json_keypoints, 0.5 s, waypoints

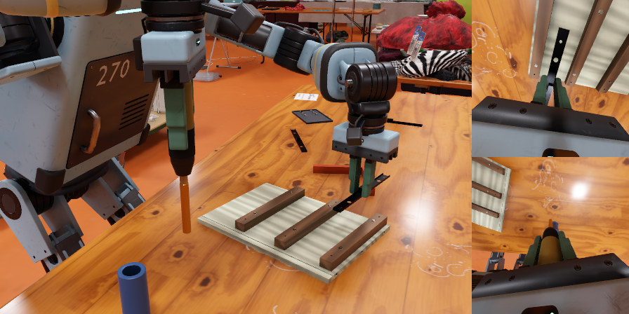R 409 -307 297, 0 0 -100, 31 -95 0, 32. L 568 76 83, 0 0 -100, -95 31 0, 15. Base. Camera 681 -752 471, -38 85 -37, 91 41 -2
{"right": {"points": [408.7, -307.5, 416.7, 400.7, -282.6, 296.7, 417.0, -332.0, 296.7]}, "left": {"points": [568.5, 75.5, 202.8, 552.0, 80.8, 82.8, 584.9, 70.3, 82.8]}, "base": [0.0, 0.0, 0.000]}

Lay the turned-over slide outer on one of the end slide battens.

{"right": {"points": [408.8, -307.2, 417.6, 405.7, -297.5, 297.6, 412.0, -316.5, 297.6]}, "left": {"points": [568.5, 75.8, 202.8, 558.9, 78.9, 82.8, 578.0, 72.8, 82.8]}, "base": [7.4, -58.0, 0.002]}
